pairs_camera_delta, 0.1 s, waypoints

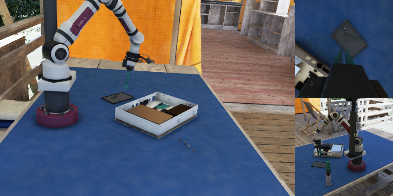R -107 -60 1496, -23 91 33, 4 -33 94, 11. Camera 557, 8 -93 -35

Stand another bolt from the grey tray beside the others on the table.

position x=-12 y=+7 z=+6 rotation rx=+0.7 ry=-7.1 rz=-3.7
